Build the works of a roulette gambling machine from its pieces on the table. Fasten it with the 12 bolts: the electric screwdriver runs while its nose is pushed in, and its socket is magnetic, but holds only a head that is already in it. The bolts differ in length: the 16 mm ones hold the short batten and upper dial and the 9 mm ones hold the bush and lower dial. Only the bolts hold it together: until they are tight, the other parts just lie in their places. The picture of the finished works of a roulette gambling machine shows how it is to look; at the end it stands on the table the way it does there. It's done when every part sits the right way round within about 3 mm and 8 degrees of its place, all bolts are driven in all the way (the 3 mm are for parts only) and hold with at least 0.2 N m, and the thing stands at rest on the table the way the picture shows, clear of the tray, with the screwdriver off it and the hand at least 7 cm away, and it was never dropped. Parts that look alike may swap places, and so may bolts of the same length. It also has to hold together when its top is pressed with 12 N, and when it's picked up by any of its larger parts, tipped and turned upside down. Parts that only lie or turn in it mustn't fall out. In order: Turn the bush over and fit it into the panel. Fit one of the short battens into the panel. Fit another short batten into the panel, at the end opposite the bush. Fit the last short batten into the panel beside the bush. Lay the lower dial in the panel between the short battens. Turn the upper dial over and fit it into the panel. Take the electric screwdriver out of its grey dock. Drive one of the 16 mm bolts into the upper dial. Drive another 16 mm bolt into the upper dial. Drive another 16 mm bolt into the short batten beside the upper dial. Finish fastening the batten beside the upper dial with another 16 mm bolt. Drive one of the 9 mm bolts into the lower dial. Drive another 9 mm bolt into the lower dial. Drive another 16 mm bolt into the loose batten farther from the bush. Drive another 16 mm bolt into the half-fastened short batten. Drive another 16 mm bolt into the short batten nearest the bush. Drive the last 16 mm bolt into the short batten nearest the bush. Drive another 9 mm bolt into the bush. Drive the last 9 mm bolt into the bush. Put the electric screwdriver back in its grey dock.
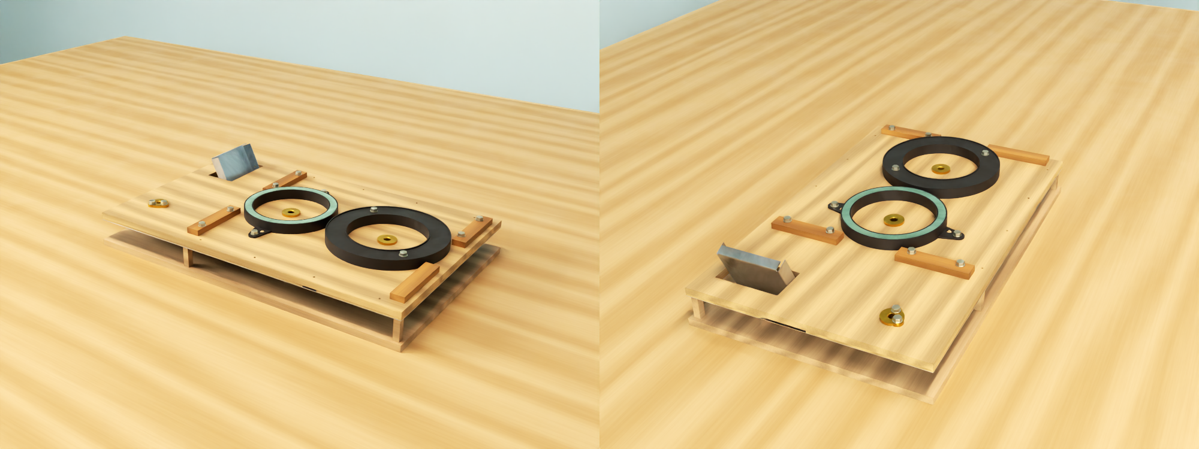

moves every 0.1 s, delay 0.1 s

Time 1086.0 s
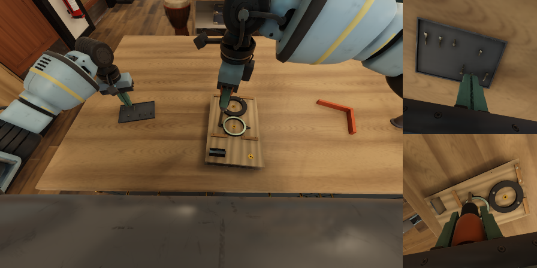C559 R519579325498600501527500596037e591532296 L426614354503600500403502477002e395569284

L544492493498482490500
R500505500 L549494492497479489500
L552495490496478489500
L553495489495478488500
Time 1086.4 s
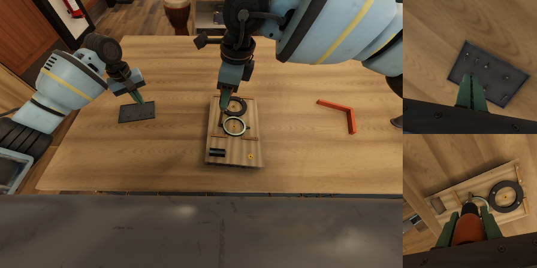C559 R519579325498600501527500596037e591532296 L446610350517599499415514450002e401575286

L552496489495478488500e515514502
L553496490494478489500
L552495490492478489500
R500504500 L552493490491478488500
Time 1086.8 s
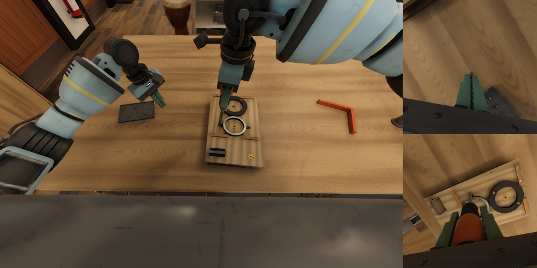C559 R519579325498600501527500596037e591532296 L469608346534594499439521424002e409580286

L551494489490479488500
L550494491490480488500
R500505500 L549494491489480489500
L550495491488481489500e525511499
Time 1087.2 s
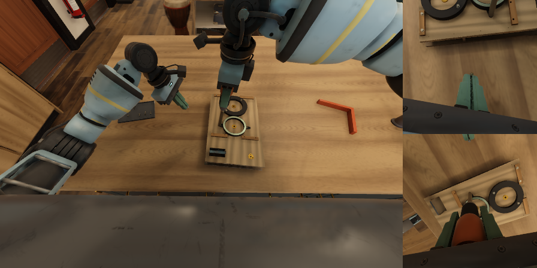C559 R519579325498600501527500596037e591532296 L492605341550586499471516406002e421587286

L548497492489483489500
L539502493490486491500
L528507495493490494500
L517512498496494496500
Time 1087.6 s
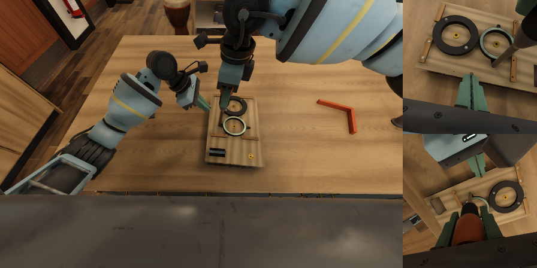C559 R519579325498600501527500596037e591532296 L511605338562578499495502400002e430591284

L508515499498497498500
L503512500
L501507500
L500504500
